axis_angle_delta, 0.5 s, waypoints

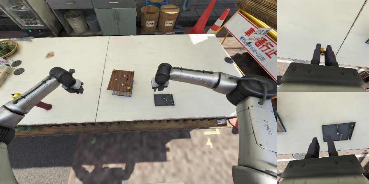R 526 -144 118, 3 1 -100, 6 -100 -1, 25. L 540 393 99, 0 1 -100, 1 -100 -1, 16. Base. Head -2 63. Camera 223 -3 668, 45 -2 -89, -4 -100 0

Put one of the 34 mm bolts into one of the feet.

right position: -1.1 -6.4 -7.0; rotation: -0.03 -0.82 0.57 2.8
left position: 1.2 -12.6 5.0; rotation: -0.75 0.32 -0.58 0.1; gripper: 1.0
